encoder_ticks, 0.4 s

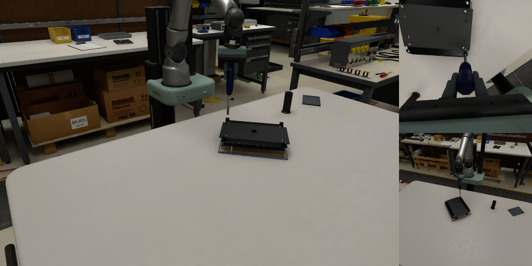R joints -22 9 -22 118 4 54 -144, 445 11 250, -1 0 -100, -62 -78 1, 29. Torso joints 494. Base. Camera 1289 -777 576, -71 53 -46, 60 80 1
1802,2149,1801,3389,2093,2665,411,29,494,0,0,2048

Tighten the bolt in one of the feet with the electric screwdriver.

1771,2166,1757,3392,2110,2650,389,0,495,0,0,2048
